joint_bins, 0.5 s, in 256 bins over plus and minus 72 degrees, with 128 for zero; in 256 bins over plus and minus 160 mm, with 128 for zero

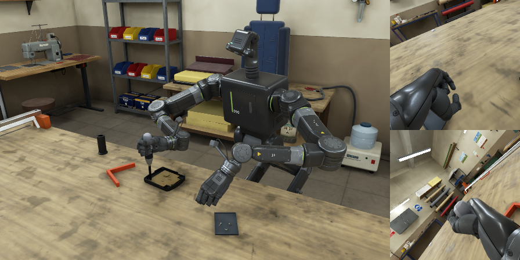R joints 77 28 -90 102 150 81 1, 645 -49 190, 84 54 5, 52 -83 17, 0, tips 36 65 102, 20 37 70, 5 35 70, -9 30 67, -21 29 66. L joints 74 58 -69 106 55 -57 67, 572 222 54, 5 -35 -94, -99 -15 1, 2, tips 17 -34 106, 18 -60 108, 6 -43 74, -10 -40 66, -22 -39 59. Torso joints 185. Base. Camera 1239 922 734, -62 -69 -39, -74 67 -2

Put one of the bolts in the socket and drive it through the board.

128 128 128 128 128 128 128 0 128 128 128 128 128 128 128 128 128 128 128 128 128 128 128 125 142 128 133 125 132 140 7 128 128 128 128 128 128 128 128 128 128 128 128 128 128 128 127 128 128 128
